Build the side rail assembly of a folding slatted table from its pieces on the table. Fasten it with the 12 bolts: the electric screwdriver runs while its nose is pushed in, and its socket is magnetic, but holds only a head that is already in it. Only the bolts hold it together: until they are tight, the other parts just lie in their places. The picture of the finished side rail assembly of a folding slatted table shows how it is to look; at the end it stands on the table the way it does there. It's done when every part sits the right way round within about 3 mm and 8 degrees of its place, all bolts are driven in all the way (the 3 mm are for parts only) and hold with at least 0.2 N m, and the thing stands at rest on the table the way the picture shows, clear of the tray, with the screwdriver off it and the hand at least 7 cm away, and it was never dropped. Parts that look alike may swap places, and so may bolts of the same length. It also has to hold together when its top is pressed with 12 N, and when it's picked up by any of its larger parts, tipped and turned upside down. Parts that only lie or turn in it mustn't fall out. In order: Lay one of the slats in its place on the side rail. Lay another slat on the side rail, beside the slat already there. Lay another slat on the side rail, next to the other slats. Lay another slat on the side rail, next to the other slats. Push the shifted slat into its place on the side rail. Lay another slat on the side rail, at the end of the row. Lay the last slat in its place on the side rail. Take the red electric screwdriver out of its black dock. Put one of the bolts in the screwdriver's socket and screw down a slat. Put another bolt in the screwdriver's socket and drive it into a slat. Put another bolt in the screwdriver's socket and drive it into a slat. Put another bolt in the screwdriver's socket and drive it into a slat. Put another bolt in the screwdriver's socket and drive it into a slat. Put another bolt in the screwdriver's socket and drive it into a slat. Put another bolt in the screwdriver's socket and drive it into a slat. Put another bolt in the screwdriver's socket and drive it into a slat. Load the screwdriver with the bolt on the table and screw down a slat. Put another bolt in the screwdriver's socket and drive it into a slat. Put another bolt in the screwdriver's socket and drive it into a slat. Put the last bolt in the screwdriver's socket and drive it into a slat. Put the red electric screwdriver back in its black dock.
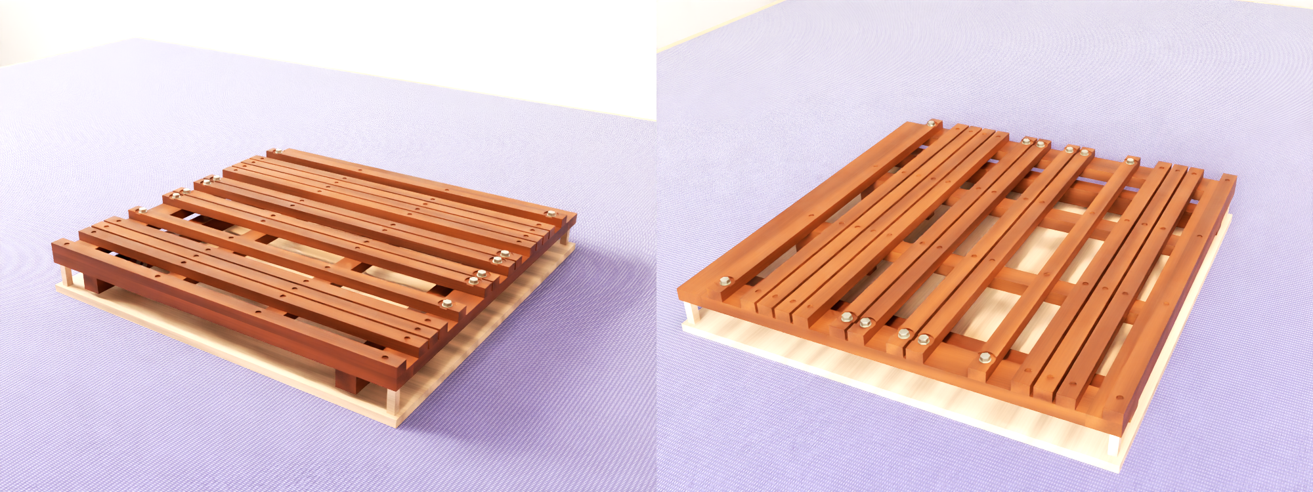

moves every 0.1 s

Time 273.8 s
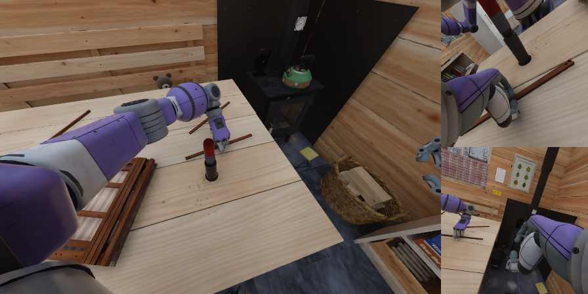C551 R594566288460583540500457590011t517528606i518566608m506544574r490540566e600566182 L494626350503600493459507591001t518464604i519441606m506455563r490458556e450560319 E524551

Lr500499499
Lr500499499
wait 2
Lt500495500i501507497
hold
Rt501497504i499504506m500500504
Rt501487514i500516515m499505523
Rt501475518i501531516m498528544
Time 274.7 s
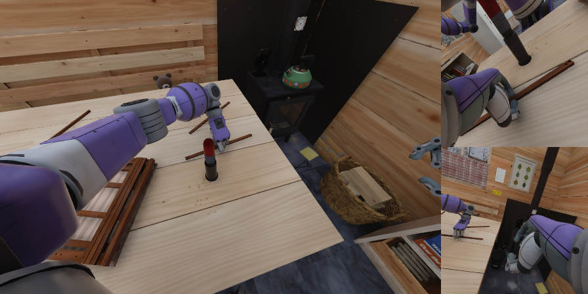C551 R594566288460583540500457590025t518521616i517577620m506545589r490540566e600566182 L494626350503600493459507591001t518464604i519441606m506455563r490457555e450560319 E524551

Rt499467512i506533509m499552544
Rt499473504i505520502m499555527
Rt497485499i505508499m503538507
Rt498494498i502503499m502517500
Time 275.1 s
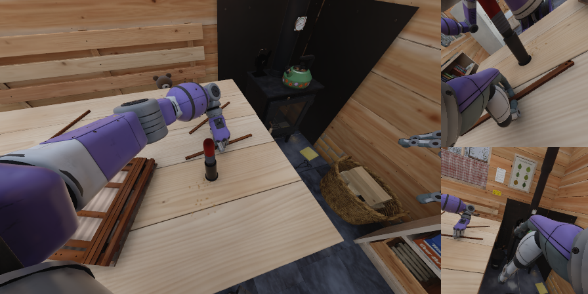C551 R594566288460583540500457590096t517490624i523604625m505601626r490540566e600566182 L494626350503600493459507591001t518464604i519441606m506455563r490457555e450560319 E524551

Rt498498499
hold
Lt500496500
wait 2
Li501507496
hold
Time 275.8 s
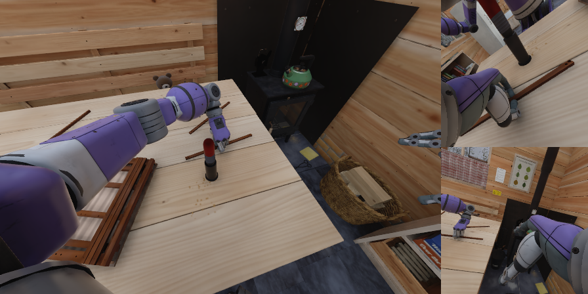C551 R594566288460583540500457590096t515488623i523604625m506606625r490540566e600566182 L494626350503600493459507591001t518464604i518441606m506455563r490457555e450560319 E524551

hold
L500505500
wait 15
Lt500497501
hold
hold
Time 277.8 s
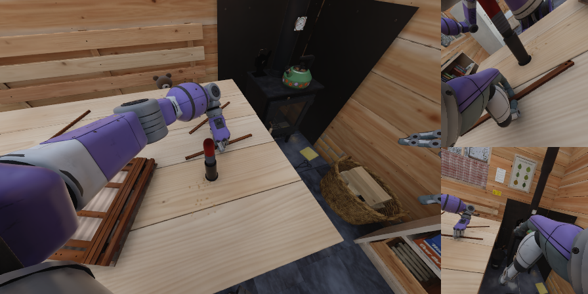C551 R594566288460583540500457590096t515488623i523604625m506606625r490540566e600566182 L494626350503600494459507591001t518464604i518441606m506455563r490457555e450560319 E524551

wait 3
Li502508495
R500500502500500501500t500501501i501500500m500499500 L500504500
R497499506499501503500 L500500500
R493498510498501507500t500505502i500497501m500497500 L499494499
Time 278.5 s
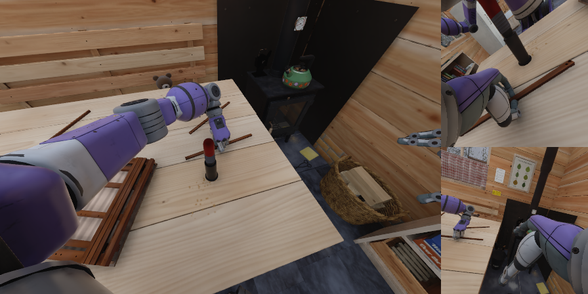C551 R594566289459582539501457590096t515488623i524604625m506606625r490540566e601566182 L494625350503600494459507591001t518464605i519442606m506455563r490457555e449560319 E524551

R486495516496502511500 L499489500t500496500
R481493522495502516500t500516504i499492502m500491501r500500498 L500483500t500494498
R479493526494503518500t501529503i499485502m500484500r500500497 L500474500t500493497
R478493529493503519500t501531502i499485502m500484500r500500497 L501465500500500498500
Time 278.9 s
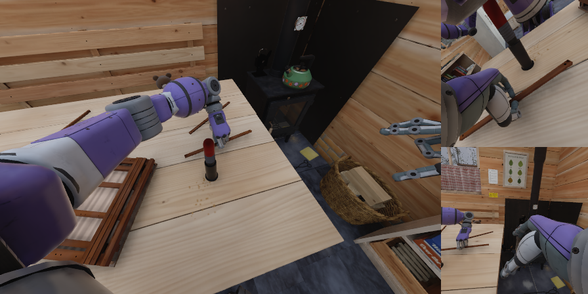C551 R586563298443575535512465593075t515504627i523593628m506596626r490540564e604563190 L494618350503600493459507591001t518465607i519443606m506455563r490457555e445558319 E524551

R477493530493503519500t501534498i499485500m500484499r500500497 L504459499498501492500i500506497
R476494531492502520500t501522496i500491498m500489499r500500497 L507457498497502485500
R475494531492502520500t502523489i500484494m500482496r500500497 L510461498497503479500e485493501
R476493529492502519500t499482499i502501497m500497500r500500505 L511468499497503476500
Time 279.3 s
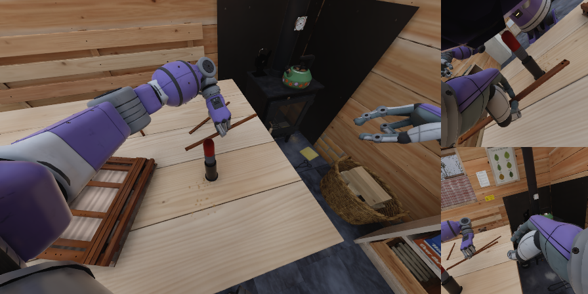C551 R575559310425559529522481596021t517540623i522573627m506577624r490540561e605567204 L497601349521597491464517592001t518465607i519443606m506455563r490457555e439554320 E524551

R476493529492502519500t498470501i501511499m500507501 L513470498497503474500
R475494529492501519500t498480503i501503500m500500502r500500505 L513472497497504474500
R474494530491500519500t499491501i500502500m500501501 L514472498497504474500t500493497
R475494529491500518500t500502500i500496500m500497500 L514473499498503475500
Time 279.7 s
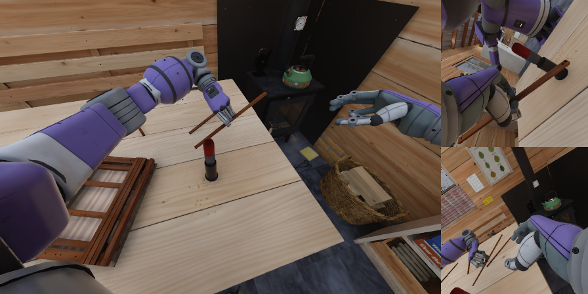C551 R564556322411540524526500597044t515517624i524577625m506577625r490540566e601570220 L504588348555582485478532592001t518465607i519443606m506455563r490457555e436555319 E524551

R475493529490500519500i500499500m500499500 L514472498498502475500
R474494529490500519500t500506500i500497500m500496500 L514472497498502474500
R474494529491499518500i500495500m500495500 L515473497499502474500e504506498
R473494529491498517500t500505500i500495500m500495500 L516473498499502475500
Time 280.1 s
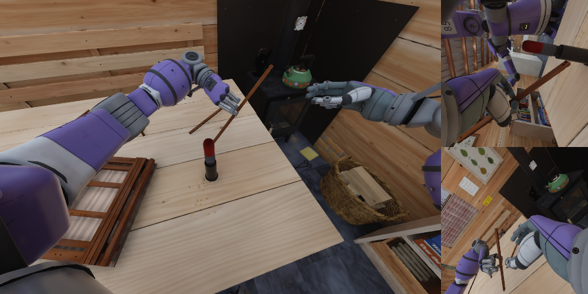C551 R553552335403517519522520595038t515521625i524574625m506574625r490540566e595572234 L511575347580557481494539592001t518465607i519443606m506455563r490457555e437558318 E524551

R473494527491498517500t500505500i500495500m500495500 L516472498499501474500t501492496
R475496522492499514500t500505500i500495500m500495500 L515474497499501474500
R476496516494499510500t500504499i500498499m500498499 L515473497500501474500
R477497511497499506500t501516495i499491498m500492497r500500498 L514475498500500476500
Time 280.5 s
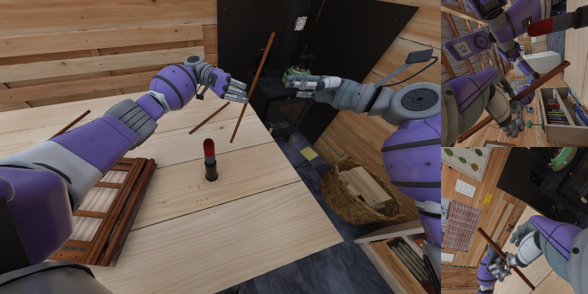C551 R542550344401499515513535593027t515526624i523568625m506568625r490540566e588573245 L518562346595523478511539591001t518465607i519443606m506455563r490457555e442562317 E524551

R479499507499500503500t503526491i499487496m499487495r500500497 L512480499500500481500i501506497
R480500504i499488497r500500497 L508486499500500487500
R481500502t501511497m500494499r500500497 L504493499500500493500
R483500502500500500500t498480507i501509503m501509504r500500503 L501498500
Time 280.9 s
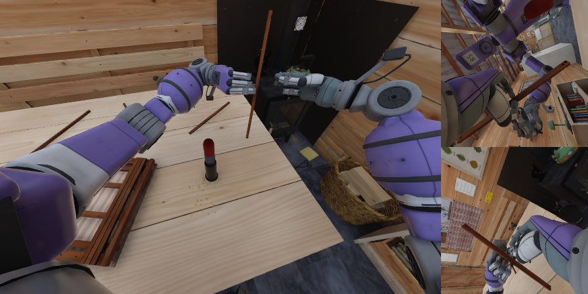C551 R534549347401496515512536592000t517548618i523558622m505556621r490540563e585574248 L522555345598503478519536591001t518465607i519443606m506455563r490457555e446564317 E524551

R484500502
R488499502
R494500501r500500501
R498500500
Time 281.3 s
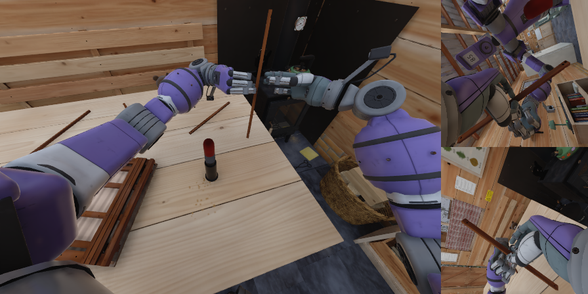C551 R529549347401496514512536592023t515528625i524566625m506566625r490540566e583575250 L522555345598503478519536591001t518465607i519443606m506455563r490457555e447564317 E524551

hold
R500500500
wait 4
Li501506498
hold
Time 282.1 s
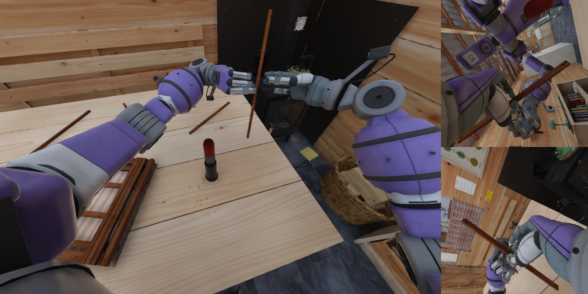C551 R528549347401496514512536592024t515527625i524566625m506566625r490540566e583575250 L522555345598503478519536591001t518465607i519443607m506455563r490457555e447564317 E524551

hold
Lt501491495
hold
hold
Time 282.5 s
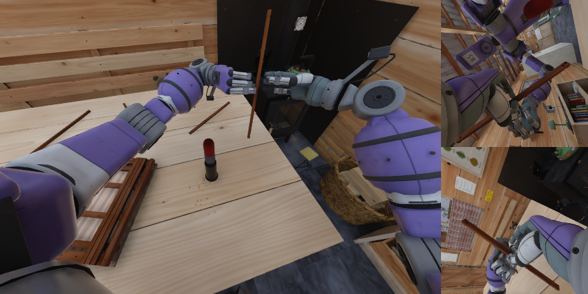C551 R528549347401496514512536592024t515527625i524566625m506566625r490540566e583575250 L522555345598503478519536591001t518465607i519443607m506455563r490457555e447564317 E524551

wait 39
Lt501491494
hold
hold
hold
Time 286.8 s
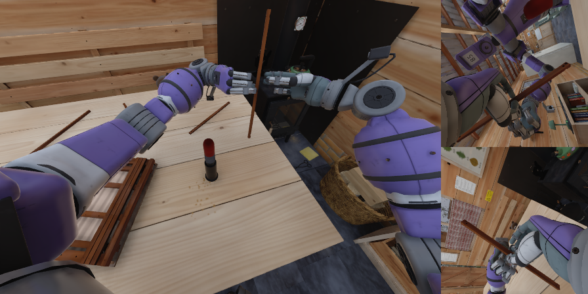C551 R528549347401496514512536592024t515527625i524566625m506566625r490540566e583575250 L522555345598503478519536591001t518465606i518442607m506455563r490457555e447564317 E524551

Lt501491495
hold
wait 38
Li501506498
hold
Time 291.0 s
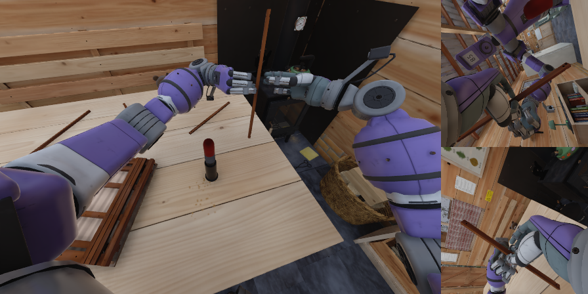C551 R528549347401496514512536592024t515527625i524566625m506566625r490540566e583575250 L522555345598503478519536591001t518464606i518442608m506455563r490457555e447564317 E524551

hold
Lt501491495i501507497
hold
hold
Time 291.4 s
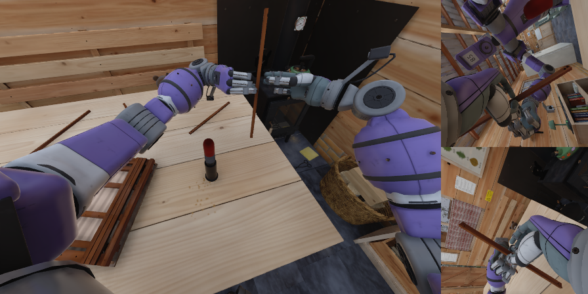C551 R528549347401496514512536592024t515527625i524566625m506566625r490540566e583575250 L522555345598503478519536591000t518464606i518442608m506455563r490457555e447564317 E524551

hold
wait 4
Li502507496
hold
hold
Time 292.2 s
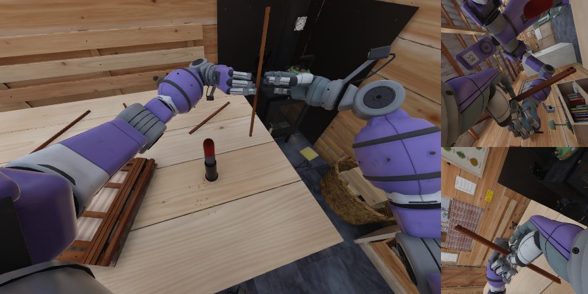C551 R528549347401496514512536592024t515527625i524566625m506566625r490540566e583575250 L522555345598503478519536591000t518464606i519442608m506455563r490457555e447564317 E524551

hold
Li500507496
hold
hold
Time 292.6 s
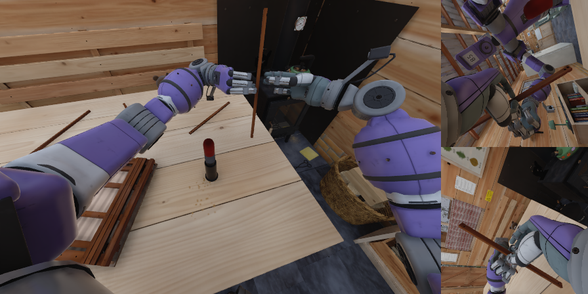C551 R528549347401496514512536592024t515527625i524566625m506566625r490540566e583575250 L522555345598503478519536591000t518464606i518442608m506455563r490457555e447564317 E524551

hold
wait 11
R497500501498500500500 Lt501492496
R493499502495500499500
R490498503494500498500
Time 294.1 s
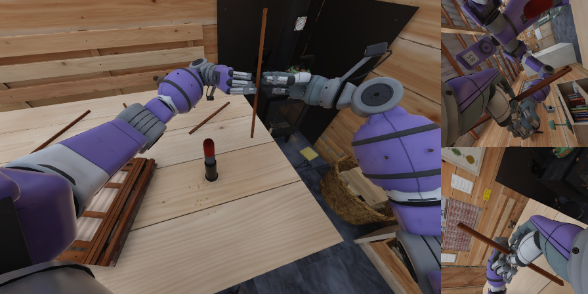C551 R527549348401497515512540591024t515527625i524566625m506566625r490540566e583574251 L522555345598503478519536591000t518464606i518442608m506455563r490457555e447564317 E524551

R490497502496500498500
R491499501498500499500
R492499501
R494499501
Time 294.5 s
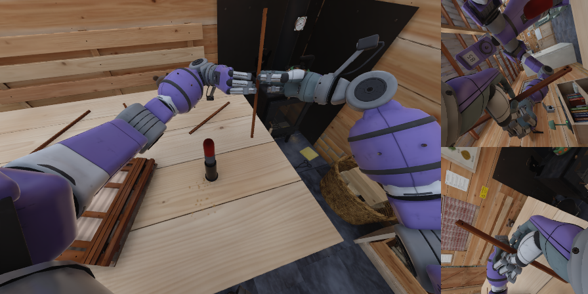C551 R523548349401499515513543590024t515527625i524566625m506566625r490540566e582572253 L522555345598503478519536591000t518464606i518442608m506455563r490457555e447564317 E524551

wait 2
Rt500503499i500498500m500498500
Rt500505499i500499500m500499500
Rt500509498i500498499m500498499r500500498
Rt501511498i499496499m500497499r500500497
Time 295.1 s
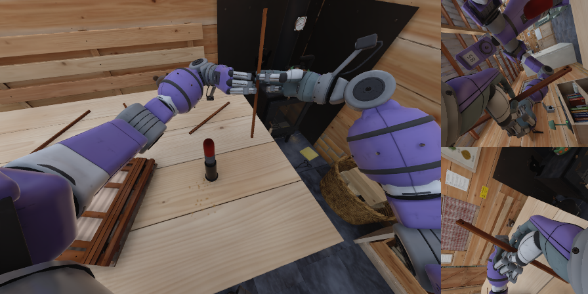C551 R523548349401499515513543590016t515533623i524564625m506564624r490540565e582572253 L522555345598503478519536591000t518464606i518442608m506455563r490457555e447564317 E524551

Rt501509498m500497499r500500497
Rm500497499r500500497
Rt500502499m500499500r500500497
Rt500505499i500498500m500498500r500500497
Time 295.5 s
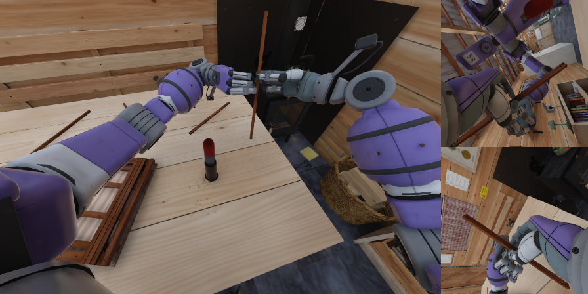C551 R523548349401499515513543590009t516537623i523562624m506561624r490540561e582572253 L522555345598503478519537591001t519464607i518442608m506455563r490457555e447564317 E524551

Rr500500497
Rr500501497
Rt500507498i500497499m500498499
Rm500497499r500501498
Rr500501498
hold
Rt501507498r500501499
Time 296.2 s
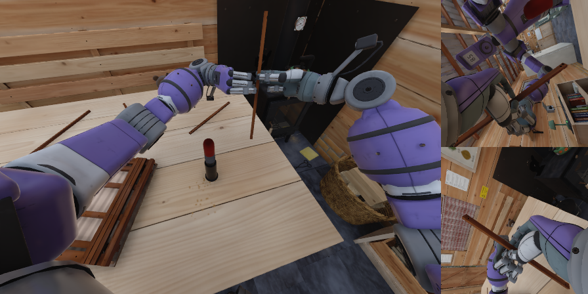C551 R523548349401499515513543590008t515537623i523561624m507560624r490542556e582572253 L522555345598503478519537591001t519464607i518442608m506455563r490457555e447564317 E524551

Rr500501499 Li502507496
hold
hold
hold
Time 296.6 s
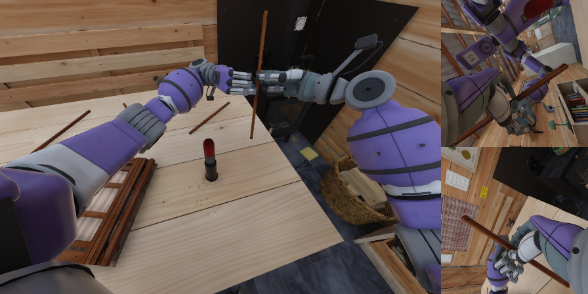C551 R523548349401499515513543590008t516537623i523560624m507560624r490543556e582572253 L522555345598503478519537591001t519464607i519442608m506455563r490457555e447564317 E524551

Lt499491495
Rt501508498
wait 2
Ri500497500
hold
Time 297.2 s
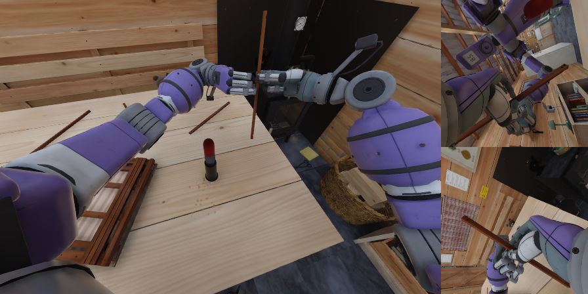C551 R523548349401499515513543590008t516537624i523560624m507560624r490543556e582572253 L522555345598503478519537591001t519464607i520442608m506455563r490457555e447564317 E524551

hold
Rt501509497m500498500
hold
hold
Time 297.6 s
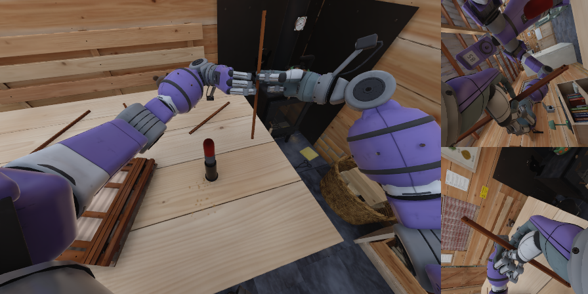C551 R523548349401499515513543590008t516537624i524560625m507560624r490543556e582572253 L522555345598503478519537591001t519464607i520442608m506455563r490457555e447564317 E524551

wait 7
Rt502509497
hold
hold
Ri499497499
Lt500495497i500505497
Lt500499500i500501500
Lt500501500i500499500
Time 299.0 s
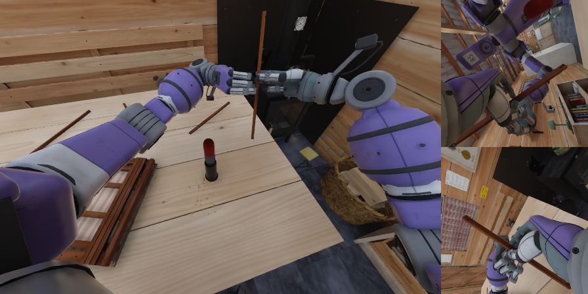C551 R523548349401499515513543590007t516538624i523561625m507560625r490543556e582572253 L522555345598503478519537591001t519465607i519442608m506455563r490457555e447564317 E524551

Rt501509497i500495499m499497499 Lt500502500i500498500
Li500498500
hold
Ri499495498 Lt500504500i500496500
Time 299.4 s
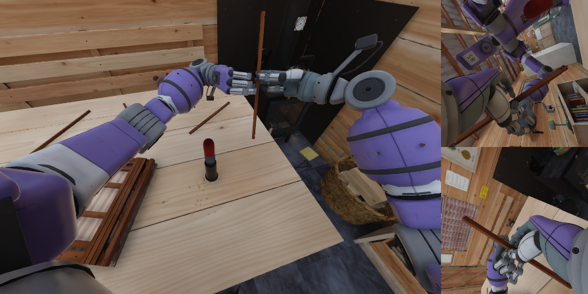C551 R523548349401499515513543590007t516538623i524561626m506560625r490543556e582572253 L522555345598503478519536591003t519466607i519440608m506455563r490457555e447564317 E524551

Lt499505501i499495500m500501505r500502504
Lt499504500m500502507r500503506
Li499498500m500501508r500503507
Lt499502499i499497500m500500506r500501506
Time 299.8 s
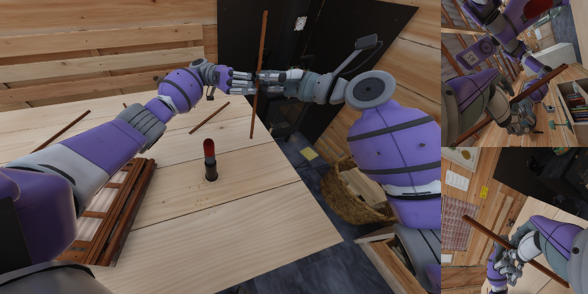C551 R523548349401499515513543590007t516538623i523561625m506560625r490543556e582572253 L522555345598503478519536591009t518471607i518436608m506457569r490460561e447564317 E524551

Lm500500505r500500504
Lm500500503r500499503
hold
L497500501
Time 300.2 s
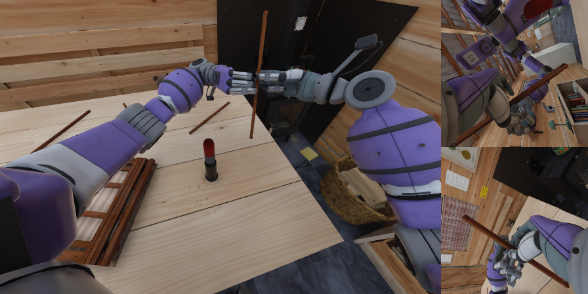C551 R523548349401499515513543590007t516538623i523561625m506560625r490543556e582572253 L522555345598503478519536591012t517472606i517433608m506457574r490460566e447564317 E524551

L489500503
Rt500508498 L482500504
L476500505
L473500504497500502500
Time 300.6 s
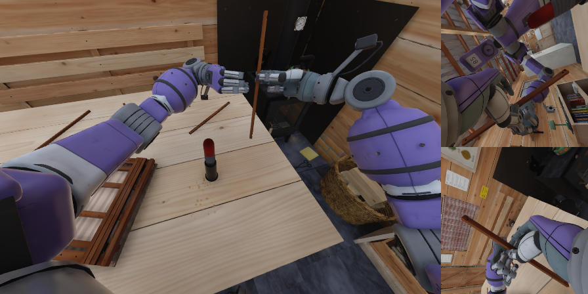C551 R523548349401499515513543590007t516538624i523560625m506560625r490543556e582572253 L515555347598503479519536591012t517472606i517433608m506457574r490459566e443564317 E524551

Rt501509497 L471500504490499507500
L471501502484498512500
L475503500479497516500
L479504498476495518500e471513486
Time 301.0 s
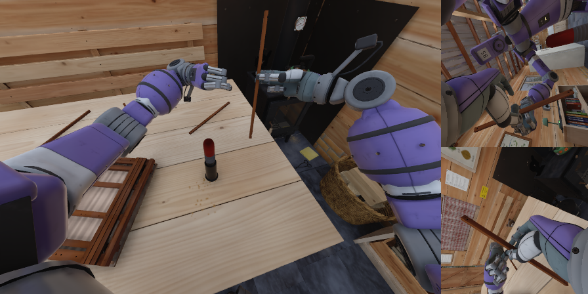C551 R523548349401499515513543590007t516538624i523560625m506560625r490543556e582572253 L504556348597514480509556582012t517472606i517433608m506457574r490459566e433566314 E524551

L482504497474493519500e473518482
L483504497475492518500e476519480
L482504497476491518500e477517479
L481504498476489518500
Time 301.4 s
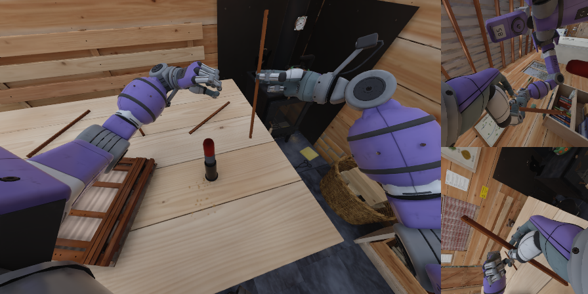C551 R523548349401499515513543590007t516538624i523560625m506560625r490543556e582572253 L496558347592534483481581556012t517472606i517433608m506457574r490459566e422573306 E524551

L481504498476487518500
L481504497477486517500e463497478
L482504497478485517500e465497476
L481504497478483517500
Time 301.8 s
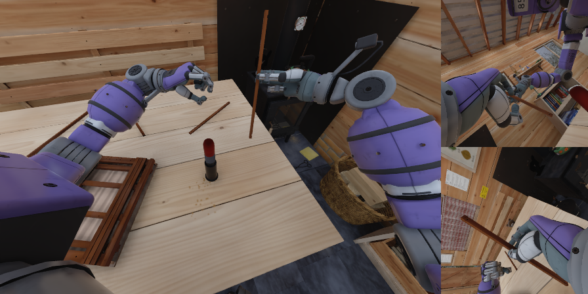C551 R523548349401499515513543590007t516538624i523560625m506560625r490543556e582572253 L488561346584553486450584520012t517472606i517433608m506457574r490459566e406572297 E524551

L481505497479482517500
L481504497481481516500
L482505497482479516500
L483505497483479515500
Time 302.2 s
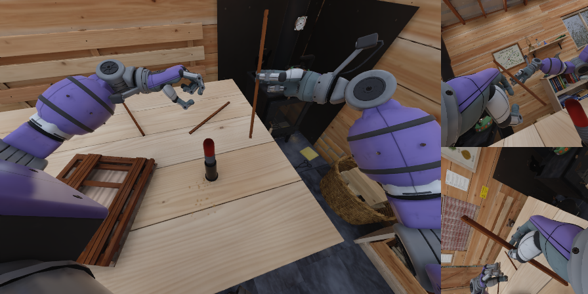C551 R523548349401499515513543590007t516538624i523560625m506560625r490543556e582572253 L479563345571570491430569480012t517472606i517433608m506457574r490459566e388560287 E524551

L484504497485480514500e471452481
L485503497487480513500e479462482
L488504497490483511500e487481485
L490504498492486508500
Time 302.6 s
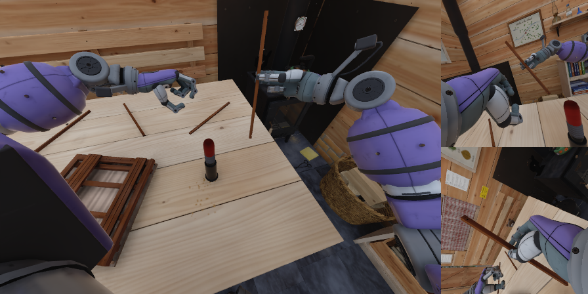C551 R523549349401499515513543590007t516538624i523560625m506560625r490543556e582573253 L472566344559581495429548448012t517472606i517433608m506457574r490459566e379545280 E524551

L494502500495491505500
hold
hold
hold
Rm500496499
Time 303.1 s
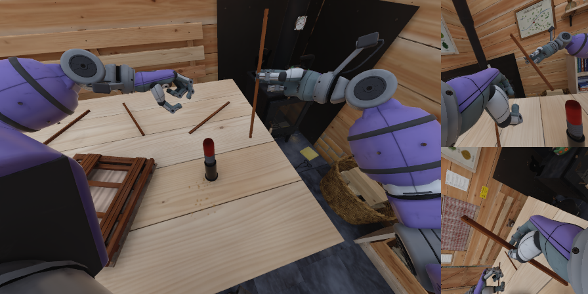C551 R523548349401499515513543590007t516538624i523560625m506560625r490543556e582572253 L471566344555583497432543441012t517472606i517433608m506457574r490459566e378543278 E524551

hold
Rm500495498
hold
hold
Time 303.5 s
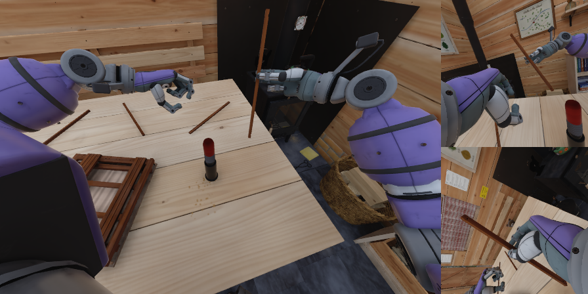C551 R523548349401499515513543590007t516538624i523560625m506560625r490543556e582572253 L471566344555583497432543441012t517472606i517433608m506457574r490459566e378543278 E524551

Rm500496498
hold
hold
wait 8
Rt502509497
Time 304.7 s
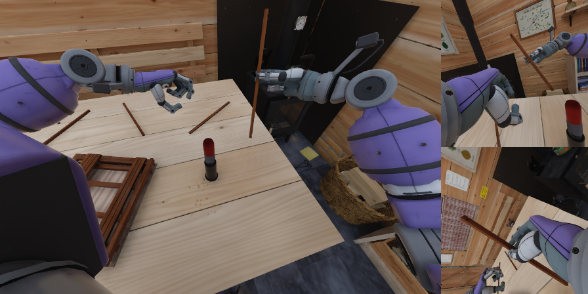C551 R523548349401499515513543590007t516538624i523560625m506560625r490543556e582572253 L471566344555583497432543441012t517472606i517433608m506457574r490459566e378543278 E524551

hold
hold
Rt501509497
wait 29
Rt500509497
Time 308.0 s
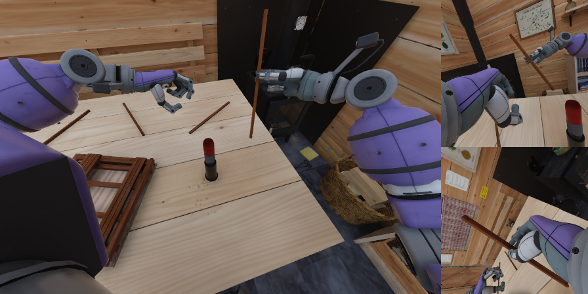C551 R523548349401499515513543590007t516538624i523561625m506560625r490543556e582572253 L471566344555583496432543441012t517472606i517433608m506457574r490459566e378543278 E524551

hold
hold
Rt501509497
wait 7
B499501500
B498503502
